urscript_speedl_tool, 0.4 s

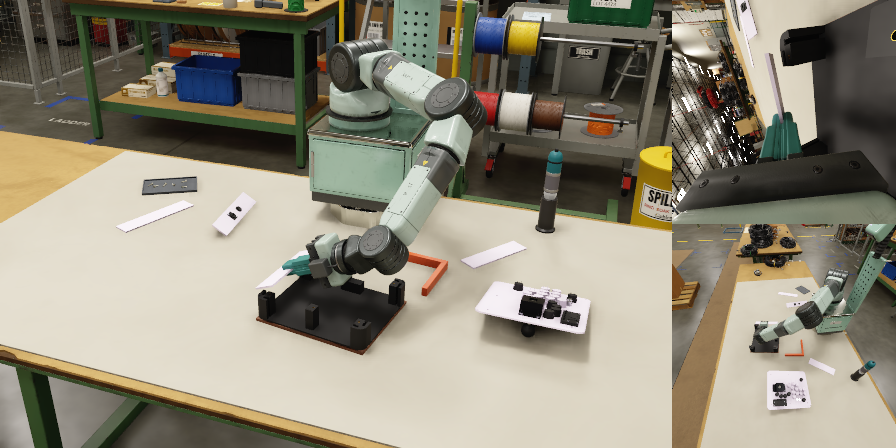R -88 752 1298, -80 42 43, 37 91 -20, 2. Camera 829, 0 45 89, 100 0 0

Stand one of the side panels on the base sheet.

speedl(in_tool([0.002, -0.010, -0.078, -0.37, 0.02, 0.00]), a=5)
rq_move(252)
